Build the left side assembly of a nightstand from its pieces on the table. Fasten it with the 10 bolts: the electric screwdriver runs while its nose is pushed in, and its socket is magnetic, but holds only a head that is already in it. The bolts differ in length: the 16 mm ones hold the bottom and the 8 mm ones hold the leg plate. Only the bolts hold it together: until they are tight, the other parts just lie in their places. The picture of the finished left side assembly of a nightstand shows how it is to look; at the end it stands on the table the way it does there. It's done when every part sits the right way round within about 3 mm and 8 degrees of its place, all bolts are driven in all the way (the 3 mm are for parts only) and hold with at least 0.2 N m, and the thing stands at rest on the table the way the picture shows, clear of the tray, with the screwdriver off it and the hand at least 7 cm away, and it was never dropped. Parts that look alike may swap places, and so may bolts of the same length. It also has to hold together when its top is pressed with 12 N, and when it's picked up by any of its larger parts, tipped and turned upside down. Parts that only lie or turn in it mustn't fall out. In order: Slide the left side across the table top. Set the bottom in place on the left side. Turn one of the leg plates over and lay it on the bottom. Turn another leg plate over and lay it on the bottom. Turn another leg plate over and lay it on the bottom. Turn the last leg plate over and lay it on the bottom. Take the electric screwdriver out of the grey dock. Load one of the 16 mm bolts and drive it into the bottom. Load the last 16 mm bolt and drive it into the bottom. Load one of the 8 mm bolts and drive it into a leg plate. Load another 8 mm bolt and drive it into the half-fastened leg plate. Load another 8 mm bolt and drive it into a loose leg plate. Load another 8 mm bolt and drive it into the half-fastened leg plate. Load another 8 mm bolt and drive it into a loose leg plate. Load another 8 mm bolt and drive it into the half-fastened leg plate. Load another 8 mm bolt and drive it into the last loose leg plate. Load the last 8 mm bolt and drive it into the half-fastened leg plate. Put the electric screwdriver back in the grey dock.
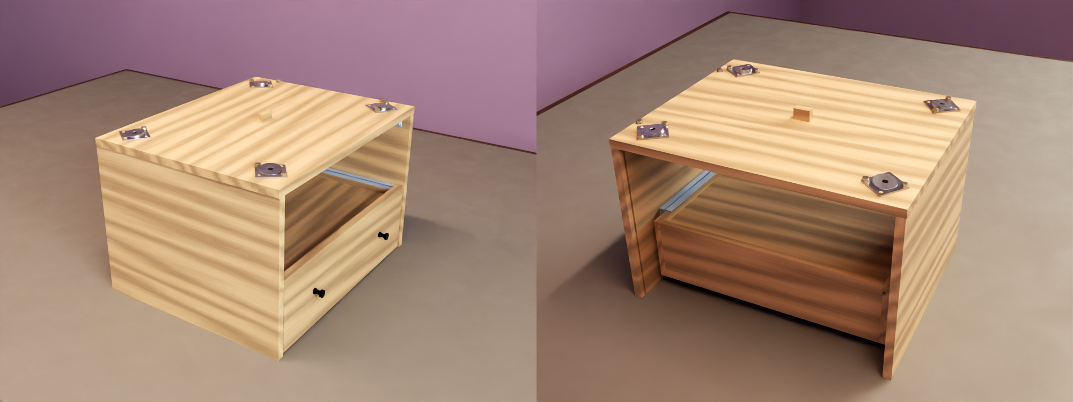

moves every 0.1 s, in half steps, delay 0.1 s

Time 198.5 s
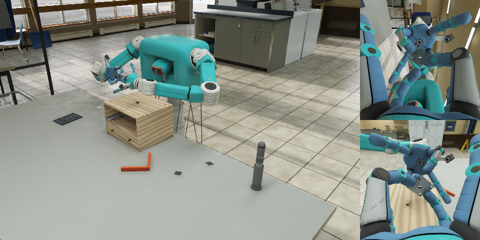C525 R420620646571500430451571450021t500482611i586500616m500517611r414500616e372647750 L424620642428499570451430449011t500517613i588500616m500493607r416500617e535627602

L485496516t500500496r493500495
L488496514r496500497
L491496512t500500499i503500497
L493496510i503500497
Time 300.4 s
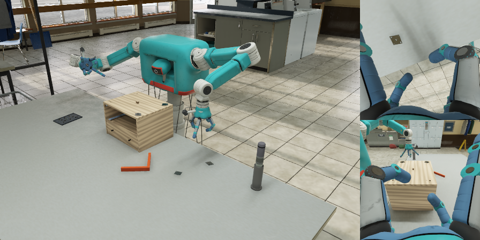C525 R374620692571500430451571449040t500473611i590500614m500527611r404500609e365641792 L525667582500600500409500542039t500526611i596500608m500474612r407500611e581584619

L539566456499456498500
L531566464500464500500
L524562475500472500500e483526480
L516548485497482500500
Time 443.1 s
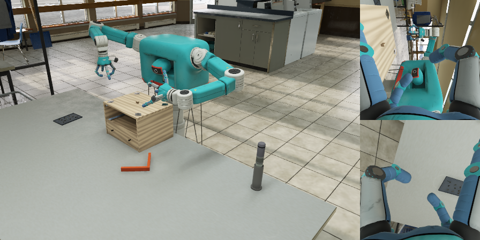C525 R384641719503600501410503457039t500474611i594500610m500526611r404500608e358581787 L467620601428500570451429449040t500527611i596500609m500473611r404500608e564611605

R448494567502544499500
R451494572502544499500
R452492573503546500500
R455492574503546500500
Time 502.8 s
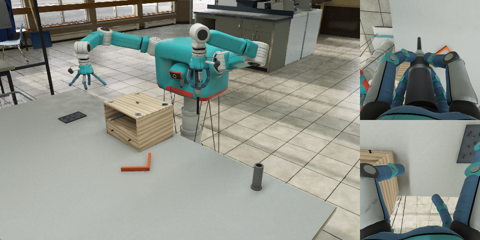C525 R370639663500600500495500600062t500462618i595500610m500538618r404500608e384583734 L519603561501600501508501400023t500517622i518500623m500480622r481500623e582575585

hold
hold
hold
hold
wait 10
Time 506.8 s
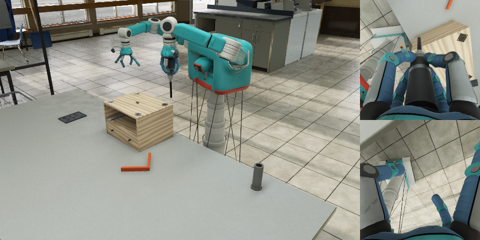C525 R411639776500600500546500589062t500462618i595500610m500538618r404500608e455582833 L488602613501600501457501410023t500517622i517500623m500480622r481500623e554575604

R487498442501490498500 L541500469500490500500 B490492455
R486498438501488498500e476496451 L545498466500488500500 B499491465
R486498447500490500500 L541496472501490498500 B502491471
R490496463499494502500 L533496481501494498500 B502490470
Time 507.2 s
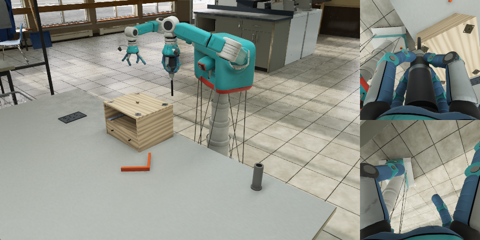C525 R418639783501600501550499587062t500462618i595500610m500538618r404500608e466582837 L488603617501600500454501411023t500517622i517500623m500480622r481500623e555575604

R501496489 L518494496 B502489462
R505496518500502500500 L494492513500502500500 B503487453
R507500535500504500500 L475494524500504500500 B503486445
R509498542500506500500 L468498528500506500500 B502485438
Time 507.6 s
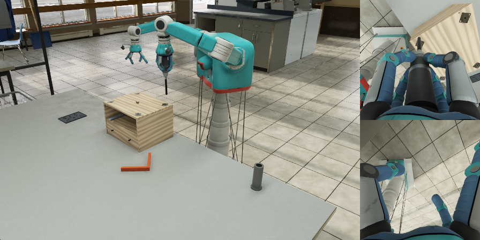C525 R422638791500600500556500583062t500462618i595500610m500538618r404500608e476582844 L481602621501600501448501415023t500517622i518500623m500480622r481500623e542574603

R517496537500506500500 L478496529500506500500 B502483433
R518494532500506500500 L484494527499506502500 B503480430
R511498527 L486494526 B503478431
R505500519500502500500 L493496519500502500500 B502476433
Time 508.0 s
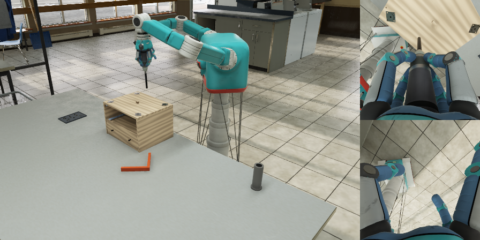C525 R439638825500600501574500567062t500462618i595500610m500538618r404500608e505582864 L454603646502600501428502430023t500517622i517500623m500480622r481500623e507574614

R501496508 L505494509 B502473435
R500494506 L508494504 B502470437
R494498506500498500500 L506496504500498500500 B502467444
R486498497500496500500 L511496493500494500500 B501465454
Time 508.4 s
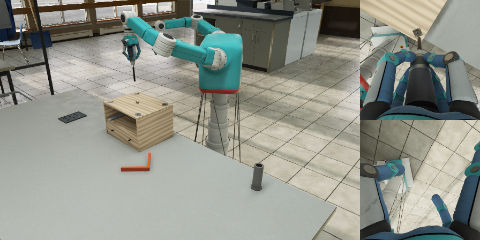C525 R462638853500600501588500547062t500462618i595500610m500538618r404500608e535582873 L433602676501600500413501450023t500517622i517500623m500480622r481500623e477574630

R476496485500492500500 L519496475500492500500 B500462465
R468494479500490500500 L523496466500492500500 B500460473
R471496485500492500500 L521494471500494500500 B499459479
R470498486500494500500 L517494474500492500500 B499457493
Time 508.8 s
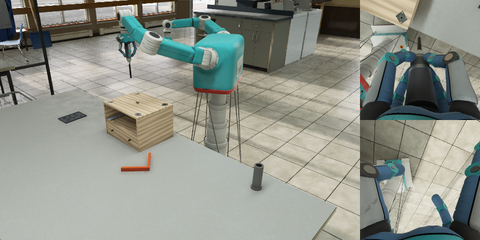C525 R476639867500600500593500536062t500462618i595500610m500538618r404500608e548583873 L425603694502600500408501461023t500517622i517500623m500480622r481500623e463574639

R468496477500492500500 L518494463500490500500 B500457498
R471492476500492502500 L518494465500492500500 B506456506
R470498479500492500500 L516496467500494500500 B517456520
R456502475500490500500 L512498461500490500500 B530457531
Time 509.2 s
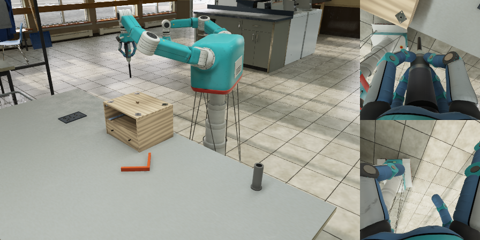C525 R472638867500600500593500537062t500462618i595500610m500538618r404500608e544584872 L425602693501600500409501459023t500517622i517500623m500480622r481500623e460574637

R450500470500490500500 L511500456500490500500i464501471 B540458540
R457498470500490500500 L513498457500492500500i464501471 B548460547
R470494473500492500500 L517494463500492500500i464501471m499535474 B554462551
R480494476 L514494472500494498500i464501471m499535474 B558465553
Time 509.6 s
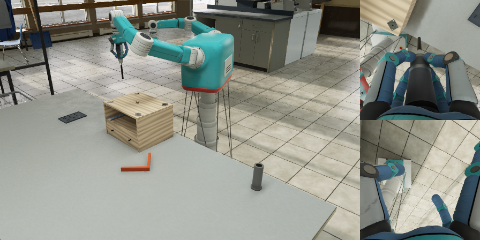C525 R443639865501600500589500546062t500462618i595500610m500538618r404500608e515585873 L412603688501600500413501451023t500517622i517500623m500480622r481500623e452574633

R483498479500498500500 L505496478500496498500i464501471m499535474 B560467554
R491500484 L501496484i464501471m499535474 B558469553
R498498490 L500494490i464501471m499535474 B552471550
R509494494 L503492491500502502500i464501471m499535474 B544473546
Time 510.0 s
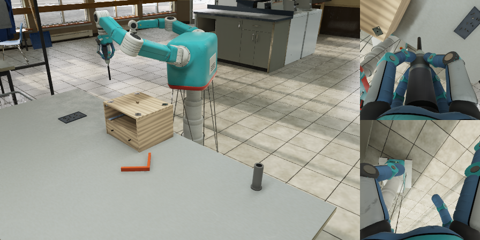C525 R410639863501600500584500554062t500462618i595500610m500538618r404500608e477585877 L396603683502600500418501443023t500517622i517500623m500480622r481500623e440575633

R514492498500502502500 L500494498i464501471m499535474 B535474541
R514496502500504502500 L494496503500504500500i464501471m499535474 B524475537
R517496506 L493494507500504500500i464501471m499535474 B511475532
R519494508500504500500 L495492509500504500500i464501471m499535474
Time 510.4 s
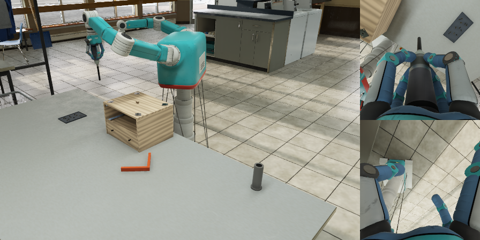C525 R387639862500600500582500557062t500462618i595500610m500538618r404500608e458585881 L381603682502600500420501440023t500517622i517500623m500480622r481500623e430575635

R525492506500504500500 L495492509500504502500i464501471m499535474r537501471
R532496530500510500500 L478496530500508502500i464501471m499535474r537501471
R531504538500510500500 L471498542500510500500i464501471m499535474r537501471
R522500525500506500500 L482496527i464501471m499535474r537501471
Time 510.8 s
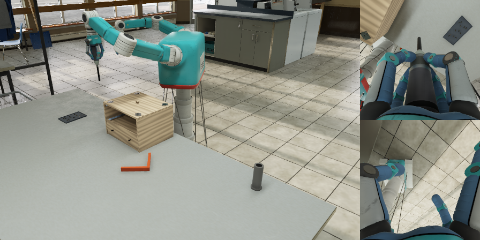C525 R386638858500600500581500559062t500462618i595500610m500538618r404500608e455584883 L382602678501600500422501438023t500517622i517500623m500480622r481500623e431575635

R515492507 L498494506500502500500i464501471m499535474r537501471
L502496500i464501471m499535474r537501471
R504498502 Li464501471m499535474r537501471
L500496502i464501471m499535474r537501471
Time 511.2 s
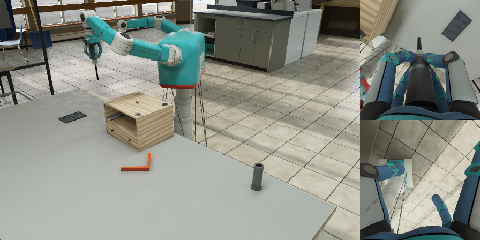C525 R390638863500600500583500556062t500462618i595500610m500538618r404500608e459584886 L379602683502600500419501441023t500517622i517500623m500480622r481500623e428575638

L502496500i464501471m499535474r537501471 B500500500
Li464501471m499535474r537501471
Li464501471m499535474r537501471
Li464501471m499535474r537501471
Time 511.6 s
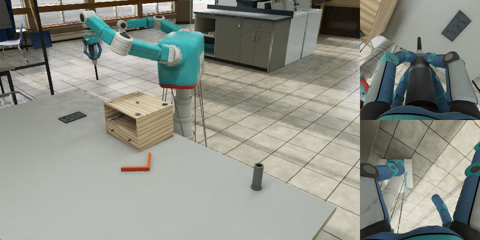C525 R389639863500600500583500556062t500462618i595500610m500538618r404500608e458584886 L378603683502600500419501441023t500517622i517500623m500480622r481500623e427575638

R504496500 L504494500i464501471m499535474r537501471
Li464501471m499535474r537501471
Li464501471m499535474r537501471
Li464501471m499535474r537501471
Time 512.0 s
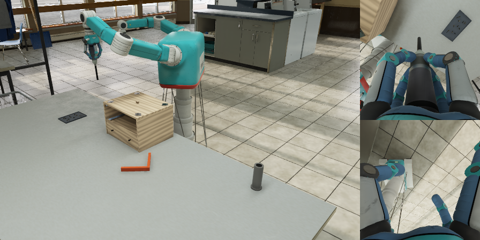C525 R389639863500600500583500556062t500462618i595500610m500538618r404500608e458584886 L378603684502600500419501441023t500517622i517500623m500480622r481500623e428575638

Li464501471m499535474r537501471
Li464501471m499535474r537501471
Li464501471m499535474r537501471
L502496498i464501471m499535474r537501471
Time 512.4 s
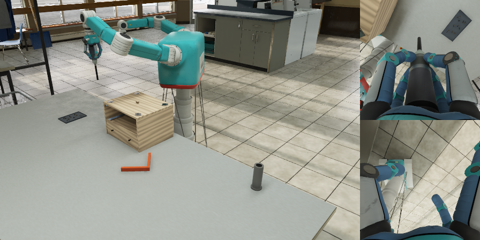C525 R390639863500600500583500556062t500462618i595500610m500538618r404500608e459584886 L378603684502600500419501441023t500517622i517500623m500480622r481500623e428575638

Li464501471m499535474r537501471
R502496498 Li464501471m499535474r537501471
Li464501471m499535474r537501471
Li464501471m499535474r537501471
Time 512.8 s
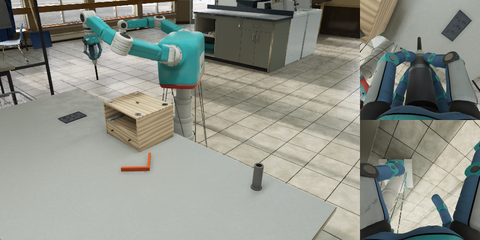C525 R390639863500600500583500556062t500462618i595500610m500538618r404500608e459584886 L378603684502600500419501441023t500517622i517500623m500480622r481500623e428575638

Li464501471m499535474r537501471
L504494500i464501471m499535474r537501471
Li464501471m499535474r537501471
Li464501471m499535474r537501471
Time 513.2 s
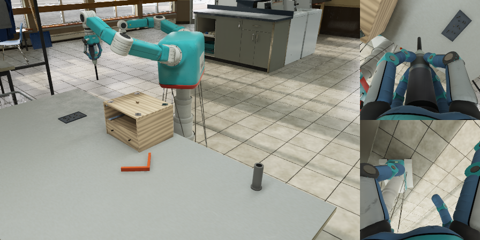C525 R390639863500600500583500556062t500462618i595500610m500538618r404500608e459584886 L378603684502600500419501441023t500517622i517500623m500480622r481500623e428575638

Li464501471m499535474r537501471
Li464501471m499535474r537501471
Li464501471m499535474r537501471
Li464501471m499535474r537501471
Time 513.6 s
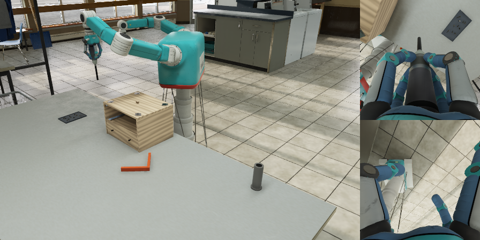C525 R390639863500600500583500556062t500462618i595500610m500538618r404500608e459584886 L378603684502600500419501441023t500517622i517500623m500480622r481500623e428575638

Li464501471m499535474r537501471
Li464501471m499535474r537501471
Li464501471m499535474r537501471
Li464501471m499535474r537501471
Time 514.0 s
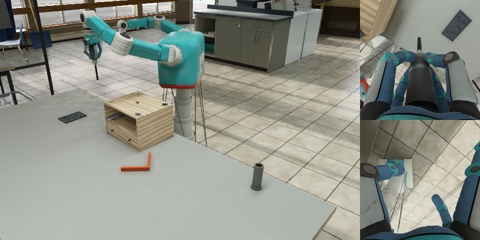C525 R390639863500600500583500556062t500462618i595500610m500538618r404500608e459584886 L378603684502600500419501441023t500517622i517500623m500480622r481500623e428575638

Li464501471m499535474r537501471
Li464501471m499535474r537501471
Li464502471m499535474r537502471
Li464502471m499535474r537502471 B500500501
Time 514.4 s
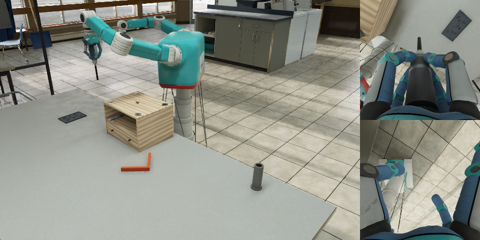C525 R390639863500600500583500556062t500462618i595500610m500538618r404500608e459584886 L378603684502600500419501441023t500517622i517500623m500480622r481500623e428575638

R498496494 L506494496i464502471m499535474r537502471 B500500509
R485496481500496500500 L515494481500496500500i464502471m499535474r537502471 B500500524
R469496460500490500500 L527496458500490500500i464502471m499535474r537502471 B500500543
R460496442500486500500 L540496440500486500500i464502471m499535474r537502471 B500502556
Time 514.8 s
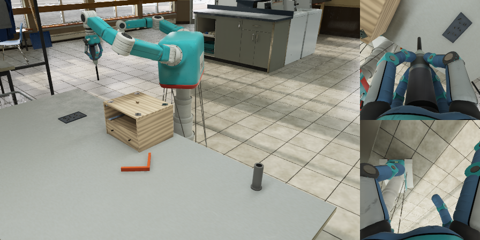C525 R385639859500600500581500559062t500462618i595500610m500538618r404500608e454584883 L381603679502600500421501438023t500517622i517500623m500480622r481500623e432575635

R462496438500488500500 L540496444500488500500i464502472m499535475r537502472 B500504562
R472498451500490502500 L532494459500492500500i464502472m499535475r537502472 B500506565
R487498469500494502500 L522494474500494500500i464502472m499534475r537502472 B501508564
R500496486 L508494487500498500500i464502471m499534474r537502471 B501510557
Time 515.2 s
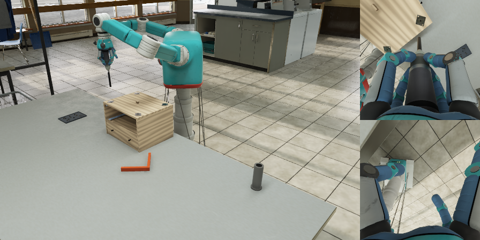C525 R363639825500600500562500578062t500462618i595500610m500538618r404500608e425586863 L407603651502600500440501420023t500517622i517500623m500480622r481500623e467575621

R507496503500502500500 L488496500500502500500i464502471m499534474r537502471 B500512544
R515498530500508500500 L470496515500508500500i464502472m499534475r537502472 B500514529
R522498549500512500500 L459494529500512500500i464502472m499534475r537502472 B500516514
R524496555500512500500 L456494529500512500500i464502472m499534475r537502472 B501517507
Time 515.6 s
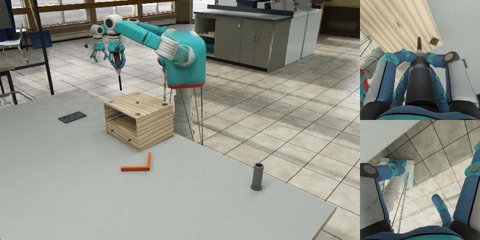C525 R355639806500600500552500585062t500462618i595500610m500538618r404500608e410585854 L420603639502600501451502413023t500517622i517500623m500480622r481500623e484576619

R518496537500508500500 L469494520i464502471m499534474r537502471 B503517514
R506496502500502500500 L496496499i464502471m499534474r537502471 B506518524
R495496475500496500500 L518498483499496502500i464502472m499534475r537502472 B509519530
R493496466500494500500 L523498479i464502472m499534475r537502472 B511521534
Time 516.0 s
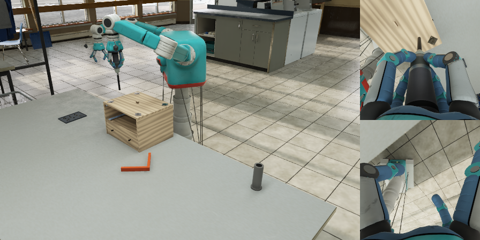C525 R353639803500600500551500586062t500462618i595500610m500538618r404500608e404585854 L421603637502600501453502412023t500517622i517500623m500480622r481500623e485576620

R496498472500496500500 L521494485500496500500i464502472m499534475r537502472 B514522538
R498498475500496500500 L521494488500496500500i464502471m499534474r537502471 B516524543
R498498470500496500500 L522496484500496500500i464502471m499534474r537502471 B517526549
R501496466500496500500 L528496484500494500500i464502472m499534475r537502472 B518528554
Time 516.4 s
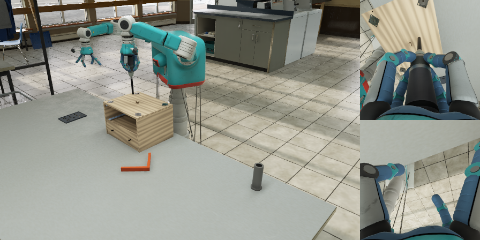C525 R340639770500600500531500595062t500462618i595500610m500538618r404500608e381585829 L441603621501600501472501404023t500516622i517500623m500480622r481500623e508576618

R507496471500496500500 L528496487i464502472m499534475r537502472 B518531554
R507498480 L520496490i464502472m499534475r537502472 B518534554
R508498488 L511496491i464502472m499534475r537502472 B518536551
R507496496 L503494491i464502472m499534475r537502471 B516538547
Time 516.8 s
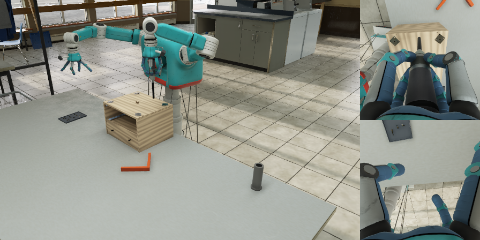C525 R334639726501600500507500600062t500462618i595500610m500538618r404500608e359586794 L470603608501600501497501400023t500516622i517500623m500480622r481500623e535576624

R506496503 L496494493i464502472m499534475r537502471 B514541541
R505496515498504501500 L489494493500504500500i464502472m499534475r537502472 B512543533
R498496524498506501500 L478496492500506500500i464502472m499534475r537502472 B510545524
R493498532500508500500 L470496492500508500500i464502471m499534475r537502471 B507547514
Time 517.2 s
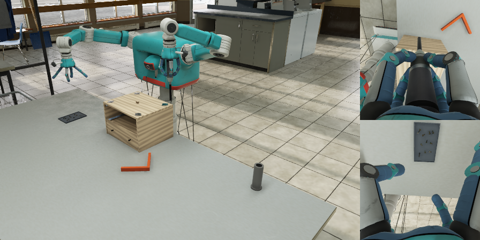C525 R335639694500600500489500599062t500462618i595500610m500538618r404500608e345585766 L489603602501600501515501401022t500516622i517500623m500481622r481500623e549576631

R492498539500510500500 L464494493500510500500i464502472m499534475r537502471 B503549502
R489496547500510500500 L459494495500510500500i464502472m499534475r537502471 B501550490
R486494549500510500500 L458492501499508498500i464502471m499534475r537502471
R498496518500502500500 L487494502i464502471m499534475r537502471
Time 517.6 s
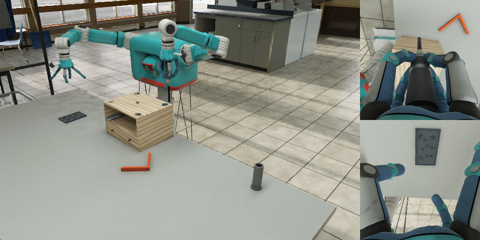C525 R333639695500600500492500600062t500462618i595500610m500538618r404500608e340584768 L484603598501600502511502401022t500516622i517500623m500481622r481500623e544577628

R508496487500496500500 L518498502500498500500i464502472m499534475r537502471
R514494471500494500500 L537496504500494503500i464502472m499534475r537502471
R510496483 Li464502472m499534475r537502471
R497498507 L495494503500500500500i464502471m499534475r537502471
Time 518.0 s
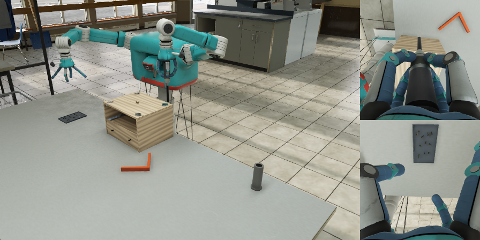C525 R334639697500600500492500600062t500462618i595500610m500538618r404500608e341585767 L485603599501600502511501401022t500516622i517500623m500481622r481500623e546576629

R491500523500504500500 L477496501500504500500i464502471m499534475r537502471
R494498520 L480496499500504500500i464502472m499534475r537502471e482494495
R499496513500502500500 L490496499i464502472m499534475r537502471
R502496503 L502496503i464502472m499534475r537502471 B500500500
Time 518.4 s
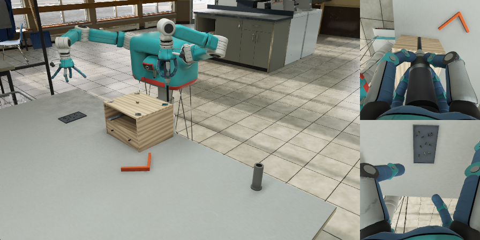C525 R333639696500600500492500600062t500462618i595500610m500538618r404500608e340584769 L484603599501600502512501401022t500516622i517500623m500481622r481500623e544576629

R503498498 L508496504i464502472m499534475r537502471
R510496493 L513494501i464502472m499534475r537502471
R496496505 L494498499i464502472m499534475r537502471
R492500510 L486496500i464502472m499534475r537502471
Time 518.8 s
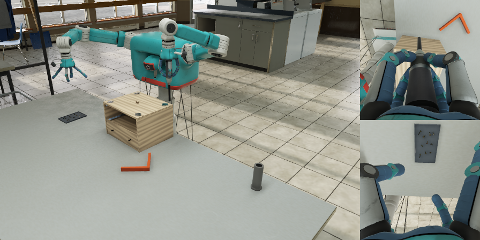C525 R335638696500600500491500600062t500462618i595500610m500538618r404500608e340584768 L487603599500600501512501401022t500516622i517500623m500481622r481500623e546576630

L498494504i464503472m499534475r537502471
R507494500 L510494505i464503472m499534475r537503471
R506496494 L511496502i464503472m499534475r537503471
Li464503472m499534475r537503471
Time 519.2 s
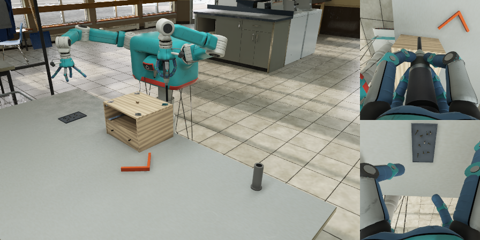C525 R334639697500600500492500600062t500462618i595500610m500538618r404500608e340584769 L484603599501600501512501401022t500516622i517500623m500481622r481500623e544576629

Li464503472m499534475r537503471
R502496503 Li464503472m499534475r537503471
Li464503472m499534475r537503471
Li464503472m499534475r537503471
